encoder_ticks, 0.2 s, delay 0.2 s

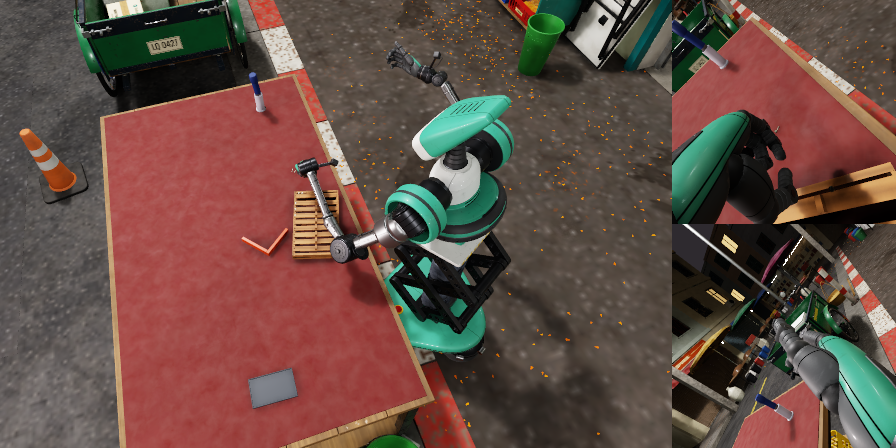R joints 21 35 19 110 65 -38 68, 608 -352 345, 64 76 4, 76 -64 3, 0, tips 64 96 80, 23 80 105, 5 84 111, -13 78 105, -32 68 91. L joints 42 26 -20 97 44 -83 -9, 575 158 79, -5 -1 -100, -81 58 3, 2, tips 17 -34 106, 18 -60 108, 6 -43 74, -10 -40 66, -21 -39 59. Torso joints 205. Base. Camera -349 999 1579, 39 -41 -83, -74 -67 -2
2288,2451,2261,3295,2783,1613,2826,0,64,96,80,23,80,105,5,84,111,-13,78,105,-32,68,91,2523,2341,1819,3155,2553,1100,1943,2,17,-34,106,18,-60,108,6,-43,74,-10,-40,66,-21,-39,59,205,0,0,2048

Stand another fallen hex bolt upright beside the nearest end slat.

2288,2451,2261,3295,2784,1613,2825,0,65,96,80,23,79,105,5,84,111,-13,78,105,-32,68,91,2546,2288,1792,3100,2406,1147,2095,2,17,-35,106,18,-59,108,6,-43,74,-10,-40,66,-21,-39,59,205,0,0,2048
